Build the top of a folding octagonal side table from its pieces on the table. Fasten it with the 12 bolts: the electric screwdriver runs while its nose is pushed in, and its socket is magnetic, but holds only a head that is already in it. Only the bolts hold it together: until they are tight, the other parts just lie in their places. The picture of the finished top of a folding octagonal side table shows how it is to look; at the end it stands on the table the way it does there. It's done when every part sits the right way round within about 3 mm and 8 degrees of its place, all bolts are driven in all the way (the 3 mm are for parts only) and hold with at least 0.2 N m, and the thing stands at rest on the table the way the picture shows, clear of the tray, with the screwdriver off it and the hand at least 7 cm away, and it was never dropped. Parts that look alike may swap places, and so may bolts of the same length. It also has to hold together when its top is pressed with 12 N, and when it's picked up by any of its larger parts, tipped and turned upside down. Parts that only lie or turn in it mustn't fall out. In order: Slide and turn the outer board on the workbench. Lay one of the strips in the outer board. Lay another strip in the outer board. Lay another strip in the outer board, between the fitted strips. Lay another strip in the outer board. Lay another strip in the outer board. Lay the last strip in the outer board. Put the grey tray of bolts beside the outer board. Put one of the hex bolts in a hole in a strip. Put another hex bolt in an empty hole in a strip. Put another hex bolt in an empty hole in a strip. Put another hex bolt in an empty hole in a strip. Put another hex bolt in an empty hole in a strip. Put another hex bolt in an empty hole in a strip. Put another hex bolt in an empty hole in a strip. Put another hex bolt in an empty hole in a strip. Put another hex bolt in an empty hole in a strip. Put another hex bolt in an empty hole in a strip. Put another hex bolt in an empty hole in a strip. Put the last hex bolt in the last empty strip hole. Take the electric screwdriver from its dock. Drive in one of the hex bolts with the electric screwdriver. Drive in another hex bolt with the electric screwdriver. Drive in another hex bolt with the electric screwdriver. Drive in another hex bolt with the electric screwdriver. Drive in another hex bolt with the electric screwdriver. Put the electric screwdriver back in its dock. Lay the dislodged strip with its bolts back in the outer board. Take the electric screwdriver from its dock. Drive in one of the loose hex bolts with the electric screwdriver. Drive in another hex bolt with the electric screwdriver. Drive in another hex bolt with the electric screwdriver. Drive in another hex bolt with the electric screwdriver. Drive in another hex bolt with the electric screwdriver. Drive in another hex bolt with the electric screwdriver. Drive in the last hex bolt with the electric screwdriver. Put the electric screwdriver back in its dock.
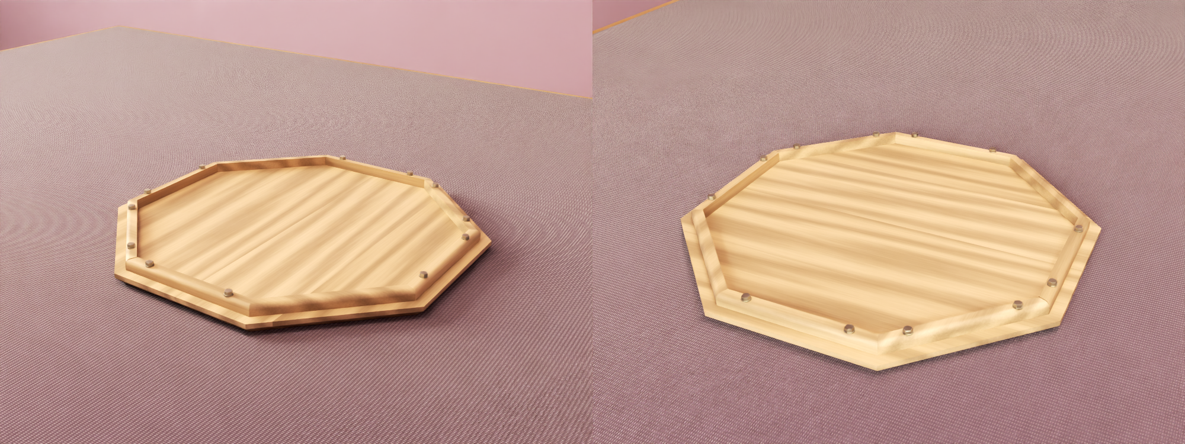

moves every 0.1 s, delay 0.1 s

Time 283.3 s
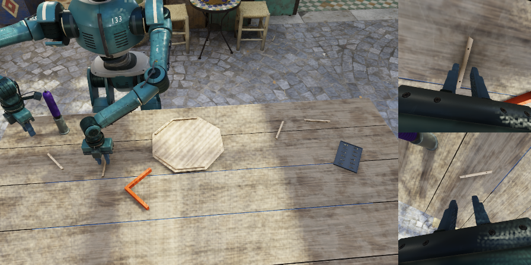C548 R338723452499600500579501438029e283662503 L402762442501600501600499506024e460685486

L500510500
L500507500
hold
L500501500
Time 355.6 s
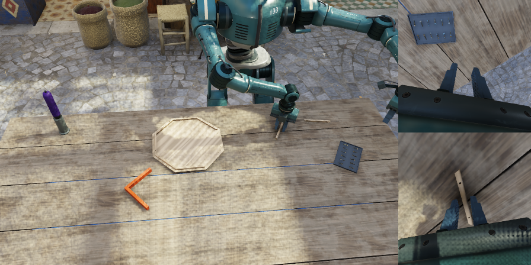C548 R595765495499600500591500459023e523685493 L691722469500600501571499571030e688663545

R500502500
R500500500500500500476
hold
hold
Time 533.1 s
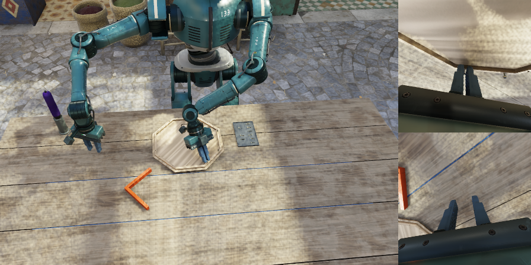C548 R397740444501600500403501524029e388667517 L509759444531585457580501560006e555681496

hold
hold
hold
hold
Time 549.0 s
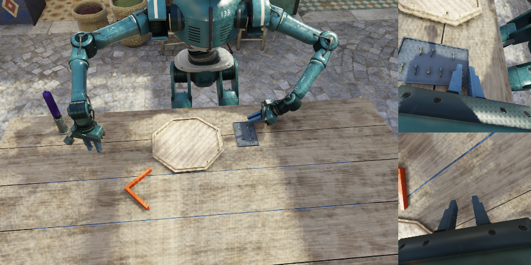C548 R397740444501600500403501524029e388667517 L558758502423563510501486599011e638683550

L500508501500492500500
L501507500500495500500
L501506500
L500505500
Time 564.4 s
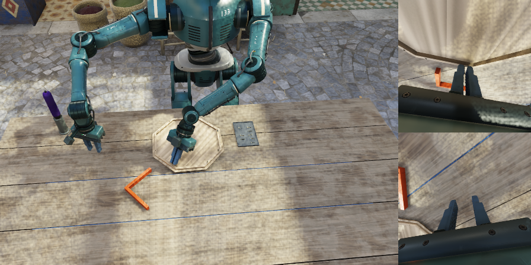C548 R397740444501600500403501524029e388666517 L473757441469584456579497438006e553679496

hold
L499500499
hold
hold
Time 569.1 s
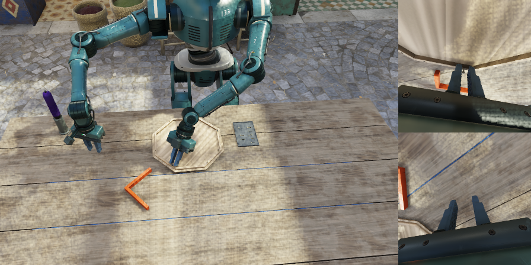C548 R397740444501600500403501524029e388666517 L473758440469585457579497438013e553680496

L506483504502498502500
L512479507505494505500
L523485512510487511500
L533493517514481516511
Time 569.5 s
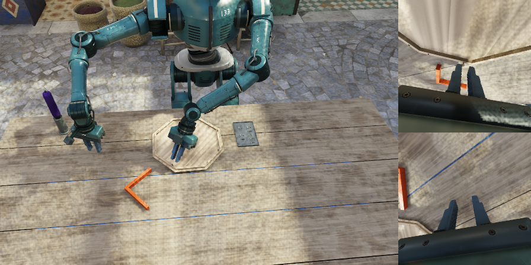C548 R397740444501600500403501524029e388666517 L478751443466585459584508446013e562676494

L540498521517477518500
L542499523518476519500
L542499522520476519500
L543500521521476518500
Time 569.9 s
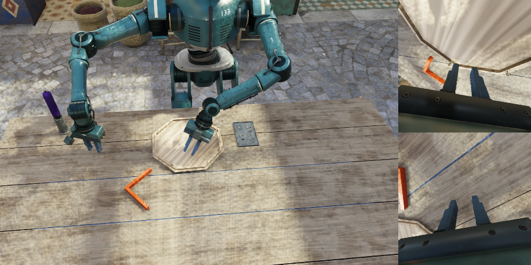C548 R397740444501600500403501524029e388666517 L493750451457584466590536477024e587679497

L543501522522476517500
L542501523522476517500
L541499522523477516500
L541500522524478515500
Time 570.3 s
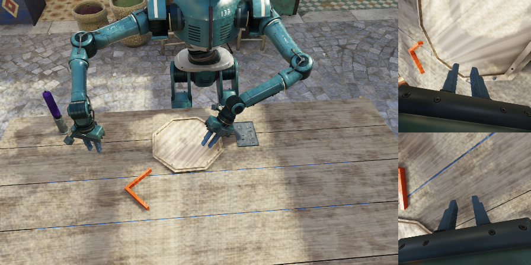C548 R397740444501600500403501524029e388666517 L512750460447581476578558522024e608683508

L541500522525478514500
L542500522526478513500
L542499521527478512500
L541498520527479512500
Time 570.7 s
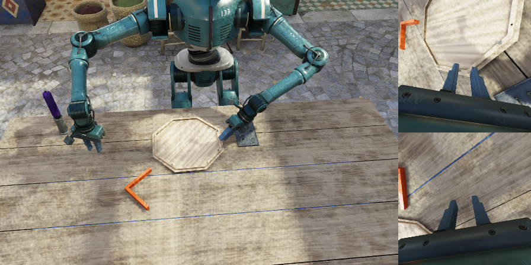C548 R397740444501600500403501524029e388666517 L529750469437576485552555565024e623683522

L541498521527480511500
L543498521528480510500
L542498521529481509500
L538499520528483508500
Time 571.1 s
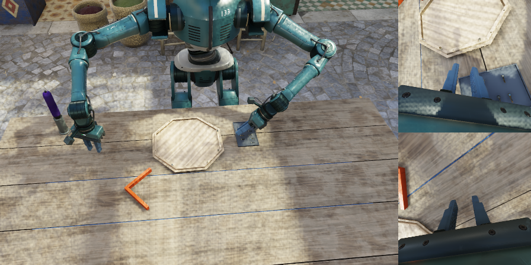C548 R397740444501600500403501524029e388666517 L547749478429570494520528594024e633682537

L530505516522486507500
L522512512516490505500
L511516507509495502500
L504515502
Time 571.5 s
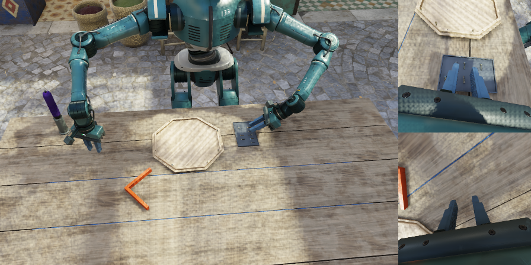C548 R397740444501600500403501524029e388666517 L559752485423564501501500600024e636683543

L500512500500500500500
L500507500
hold
L500501499
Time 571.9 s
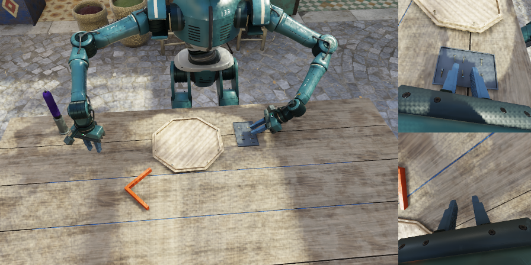C548 R397740444501600500403501524029e388666517 L559757485423564501501500600024e635684542

hold
L500500500
hold
hold
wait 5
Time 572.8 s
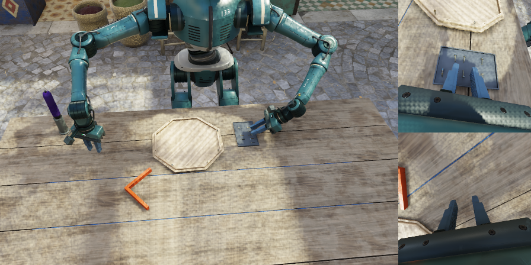C548 R397740444501600500403501524029e388666517 L559757485423564501501500600024e635684542

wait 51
L500500500500500500487
L500501500500499500500
L500501500500498500500
L500503500500495500500
L500505501500492500500
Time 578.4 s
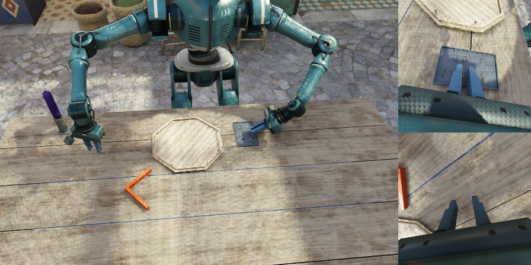C548 R397740444501600500403501524029e388666517 L559757485423564498497500600011e635684543

L500507501500490500500
L500508501500490500500
L499509500500491500500e502499503
L499509501500493500500
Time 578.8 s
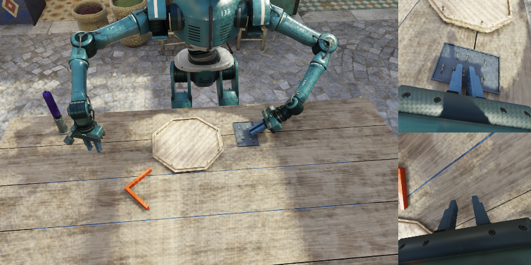C548 R397740444501600500403501524029e388666517 L559760485424564489485500599011e636684546

L500507500
L501506501
hold
L500502500
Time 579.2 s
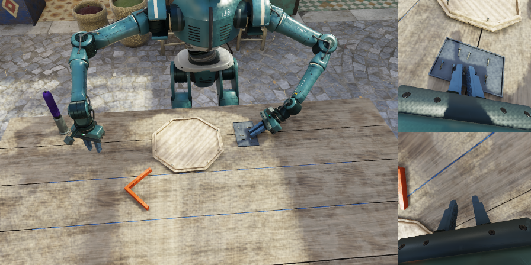C548 R397740444501600500403501524029e388667517 L559763485424564485480500598011e636685546

L500501499500500500489
L500501500
hold
hold
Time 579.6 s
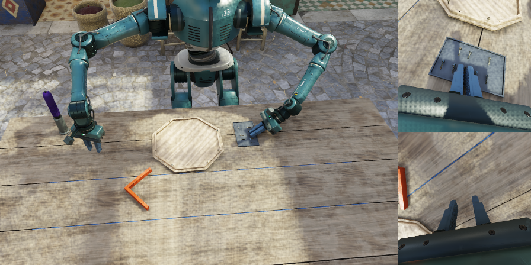C548 R397740444501600500403501524029e388667517 L559763485424564485480500598006e636685546

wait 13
L500499501
L500495501
L499489499502498500500
L495484497509493500500
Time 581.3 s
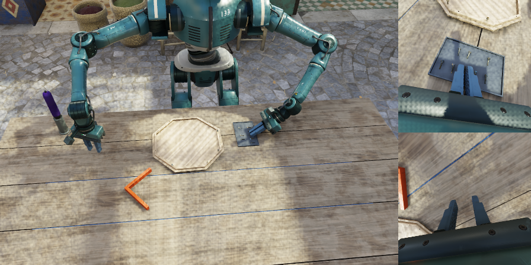C548 R397740444501600500403501524029e388667517 L559762485424564485480499598006e637684546

L491482496516487501500
L487485494523482501500
L486489493528479501500
L485492492530476501500
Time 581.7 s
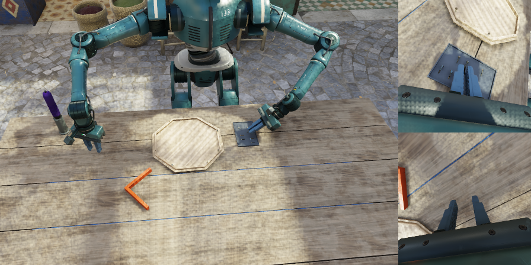C548 R397740444501600500403501524029e388667517 L555755483427567487458470585006e636679541

L484494492530475500500
L484497492529475500500e489488474
L484499491529474500500
L484500491529474499500
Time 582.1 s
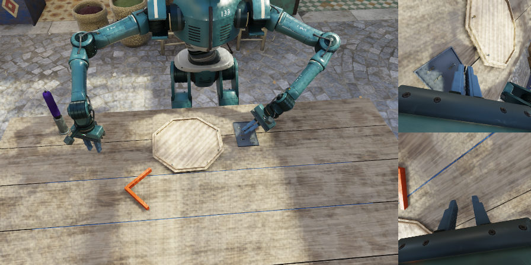C548 R397740444501600500403501524029e388666517 L548753480430571491433441546006e632675531

L484499491529474498500
L485498491528473498500
L485498492527472498500
L485498492527472497500
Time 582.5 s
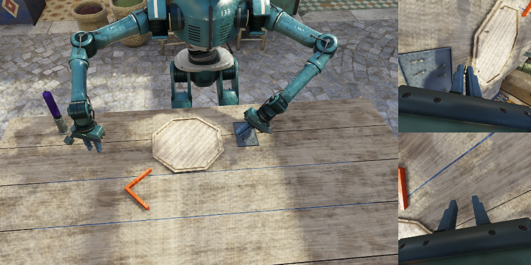C548 R397740444501600500403501524029e388666517 L542752477434575495425434498006e625670520

L484497492527472497500e479482475
L484497491526472496500
L485496491526472496500
L485496491525471496500
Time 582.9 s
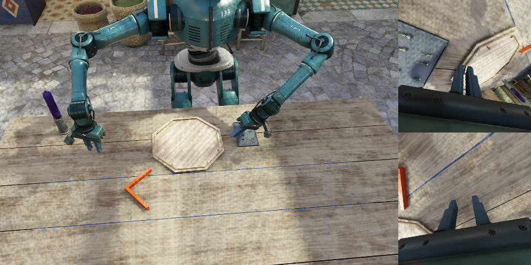C548 R397740444501600500403501524029e388667517 L534750473440580500436452440006e616663510

L485496491525471495500
L484496491524470494500
L484498492523471494500
L486503493520474495500
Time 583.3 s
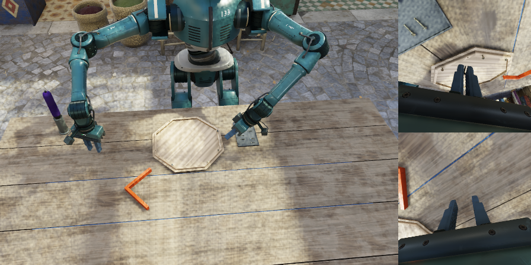C548 R397740444501600500403501524029e388667517 L527749470445584504467483407006e605656503

L490508494517479496500
L494513497510488498500e491513495
L498516500
L500512501
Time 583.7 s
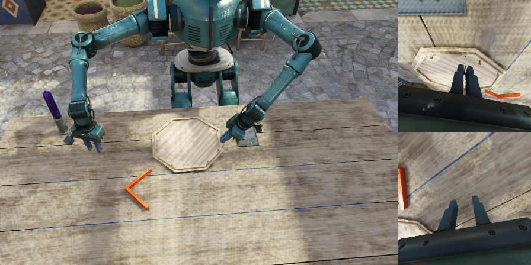C548 R397741444501600500403501524029e388668517 L524753468447585507485499401006e599660500

L500505499
hold
hold
hold
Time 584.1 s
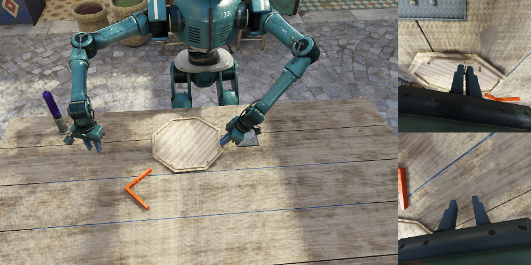C548 R397740444501600500403501524029e388667517 L524755468447585507485499401006e599661500

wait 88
L500501500501500500500
L500501500502500500500
L499502501504500499500
L499502501506500498500
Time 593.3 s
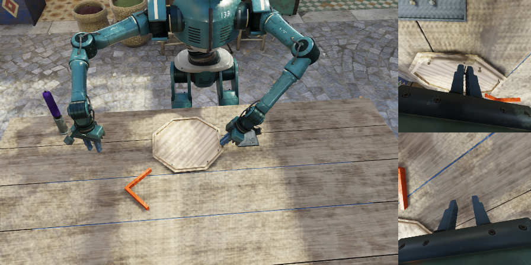C548 R397740444501600500403501524029e388668517 L524755468447584509485501401006e599662499

L499502501506500498500
L500502501504500499500
L500502501
L500502500
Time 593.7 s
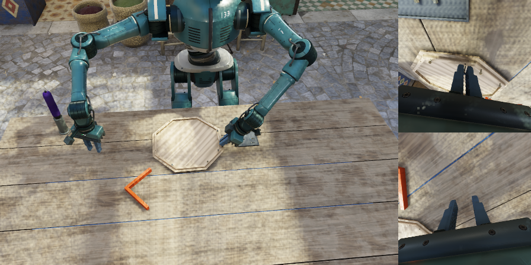C548 R397740444501600500403501524029e388668517 L524756468449585515485508401006e597663499

L500502500
L500502500
L500502500
hold
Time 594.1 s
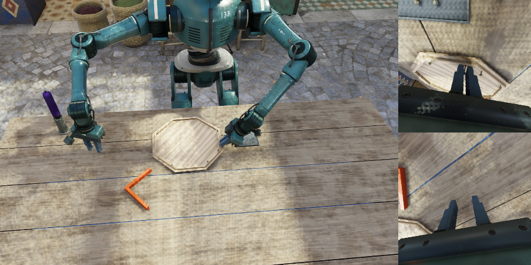C548 R397740444501600500403501524029e388667517 L523757468449585515485508401006e597664499

hold
L500502499
hold
L501502500
hold
L501503501
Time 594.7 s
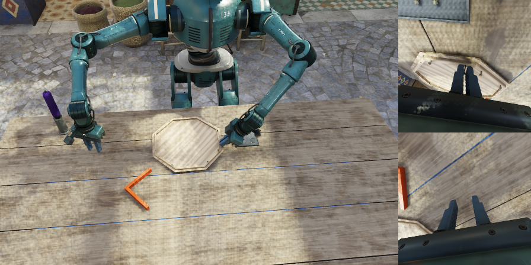C548 R397740444501600500403501524029e388668517 L523757468448584514485508401006e597664499

L500503501
hold
L499503500
L500503500
L500504500
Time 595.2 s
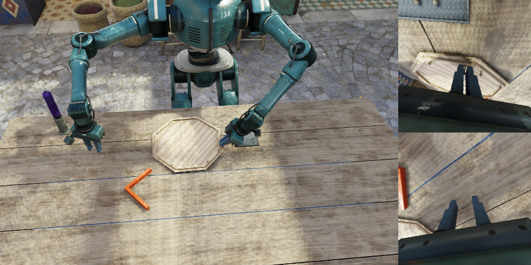C548 R397740444501600500403501524029e388668517 L523757468449585515485508401006e597664499

L501504500
L501505500
hold
L500500500500500500500
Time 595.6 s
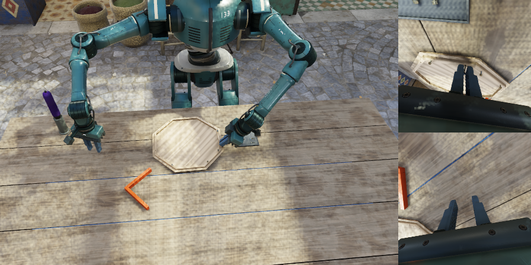C548 R397740444501600500403501524029e388668517 L523757468448584515485508401006e597664499

hold
L500500500500500499500
hold
hold
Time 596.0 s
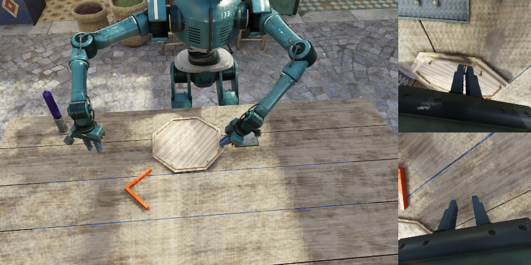C548 R397740444501600500403501524029e388668517 L524757468449585515485508401006e597664499

hold
hold
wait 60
L501501500
hold
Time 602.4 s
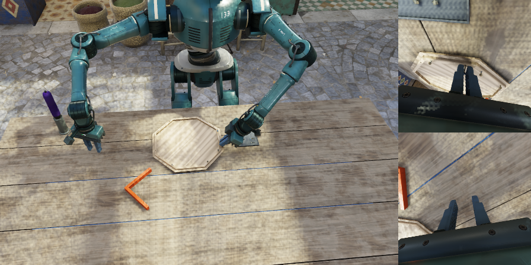C548 R397740444501600500403501524029e388668517 L524757468449585515485508401006e597664499

hold
L501501500
hold
L501501500
L501502500
hold
L500503500
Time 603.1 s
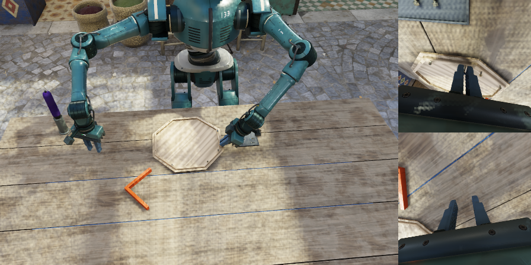C548 R397740444501600500403501524029e388668517 L524757468448584515485508401006e597664499

hold
L500502500
hold
L500502500
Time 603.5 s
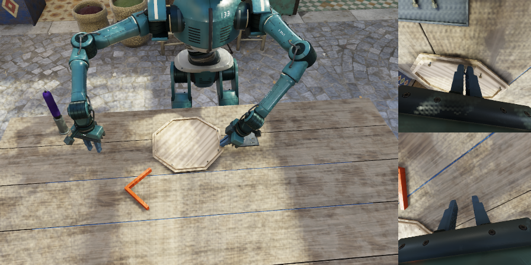C548 R397740444501600500403501524029e388668517 L524758469449585515485508401006e597664499

L500502499
L500502500
L500501500
L500501500
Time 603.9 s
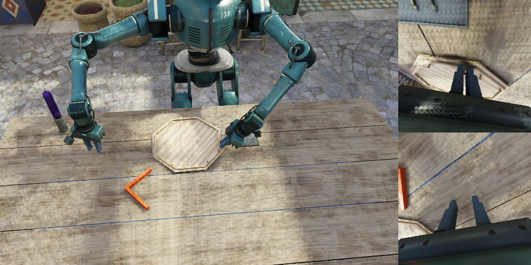C548 R397740444501600500403501524029e388668517 L524759468449585515485508401006e597665499

hold
hold
hold
hold
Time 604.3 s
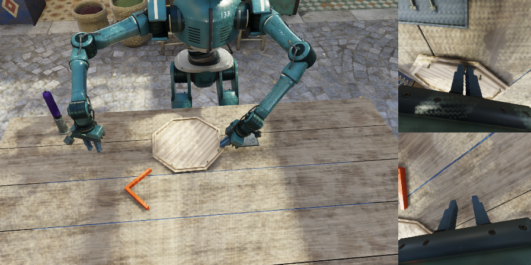C548 R397740444501600500403501524029e388668517 L524759468449585515485508401006e597665499

hold
hold
hold
hold
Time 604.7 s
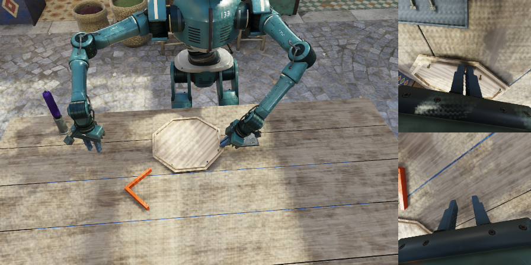C548 R397740444501600500403501524029e388668517 L524759468449585515485508401006e597665499

hold
hold
hold
hold
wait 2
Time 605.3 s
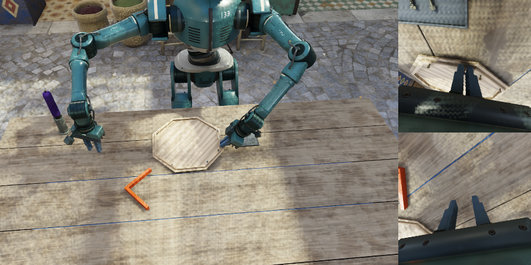C548 R397740444501600500403501524029e388668517 L524759468449585515485508401006e597665499

hold
hold
hold
hold
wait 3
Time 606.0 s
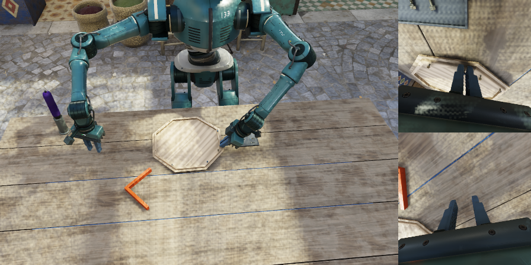C548 R397740444501600500403501524029e388668517 L524759468449585515485508401006e597665499

hold
hold
hold
hold
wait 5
